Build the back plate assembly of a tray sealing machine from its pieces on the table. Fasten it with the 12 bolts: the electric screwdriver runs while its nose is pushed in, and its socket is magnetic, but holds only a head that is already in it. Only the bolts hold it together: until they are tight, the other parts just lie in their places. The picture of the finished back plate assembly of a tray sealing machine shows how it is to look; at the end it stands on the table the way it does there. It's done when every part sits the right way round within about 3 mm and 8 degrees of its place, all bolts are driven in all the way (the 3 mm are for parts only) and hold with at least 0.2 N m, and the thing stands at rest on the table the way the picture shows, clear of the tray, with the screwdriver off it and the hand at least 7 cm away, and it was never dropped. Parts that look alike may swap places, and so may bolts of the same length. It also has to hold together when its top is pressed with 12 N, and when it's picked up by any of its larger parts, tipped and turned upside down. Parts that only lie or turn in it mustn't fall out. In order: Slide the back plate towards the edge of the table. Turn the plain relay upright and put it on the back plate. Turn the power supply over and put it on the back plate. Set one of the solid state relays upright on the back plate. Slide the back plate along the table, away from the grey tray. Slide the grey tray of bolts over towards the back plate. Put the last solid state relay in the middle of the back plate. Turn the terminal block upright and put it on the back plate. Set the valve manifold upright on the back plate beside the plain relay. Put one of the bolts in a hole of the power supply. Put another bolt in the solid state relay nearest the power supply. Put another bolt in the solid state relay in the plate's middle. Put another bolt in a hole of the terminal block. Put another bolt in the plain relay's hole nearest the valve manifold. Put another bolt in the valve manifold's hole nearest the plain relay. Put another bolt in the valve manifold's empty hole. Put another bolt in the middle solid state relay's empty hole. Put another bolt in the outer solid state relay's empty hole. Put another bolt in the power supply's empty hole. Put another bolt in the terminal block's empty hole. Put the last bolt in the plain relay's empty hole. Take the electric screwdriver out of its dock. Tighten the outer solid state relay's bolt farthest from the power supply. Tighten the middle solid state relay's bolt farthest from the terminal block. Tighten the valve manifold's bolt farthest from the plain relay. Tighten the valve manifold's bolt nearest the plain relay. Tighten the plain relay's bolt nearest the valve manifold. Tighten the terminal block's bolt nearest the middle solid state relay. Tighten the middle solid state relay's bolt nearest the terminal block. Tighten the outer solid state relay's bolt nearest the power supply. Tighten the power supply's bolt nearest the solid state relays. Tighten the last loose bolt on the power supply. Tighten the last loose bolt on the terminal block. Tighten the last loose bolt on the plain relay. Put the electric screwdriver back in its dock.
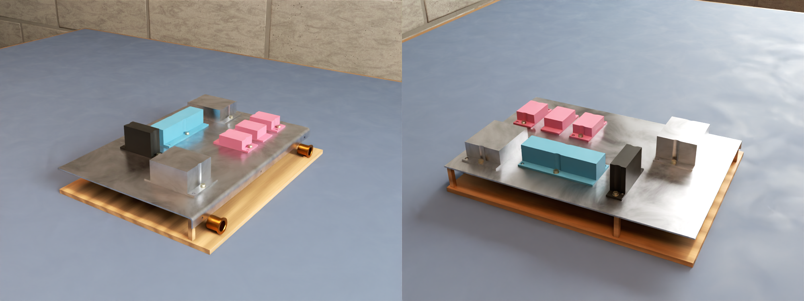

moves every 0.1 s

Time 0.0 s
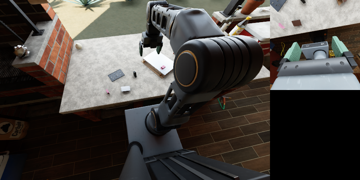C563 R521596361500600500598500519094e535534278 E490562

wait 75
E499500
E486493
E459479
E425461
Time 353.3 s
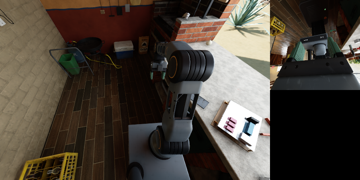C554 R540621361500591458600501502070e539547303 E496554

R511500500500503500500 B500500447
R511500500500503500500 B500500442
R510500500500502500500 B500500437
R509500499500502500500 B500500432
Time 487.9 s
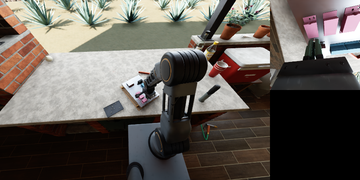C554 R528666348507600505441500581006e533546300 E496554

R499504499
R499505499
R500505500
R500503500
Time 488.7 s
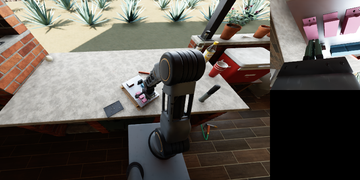C554 R528667348507600505441500581006e533546301 E496554

hold
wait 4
R500501500
R500502500
R500502500
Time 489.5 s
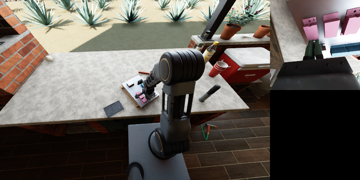C554 R528668348507600505441500581006e533546301 E496554

R500502500
R500502500
R500503500
hold
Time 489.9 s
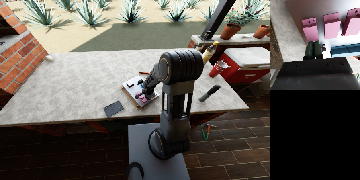C554 R528669348507600505441500581006e533547302 E496554

R499502500
R500499500
hold
hold
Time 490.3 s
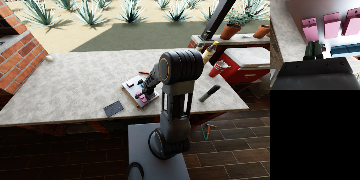C554 R528669348507600505441500581006e533547302 E496554

hold
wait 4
R499501500
hold
R499501500
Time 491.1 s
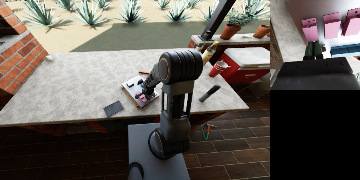C554 R528669348507600505441500580006e532547302 E496554

R499501500
hold
R500501499
hold
R501501500
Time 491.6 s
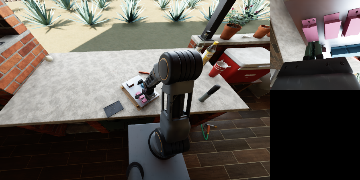C554 R528669348507600505441500581006e532547303 E496554

hold
R500501501
hold
hold
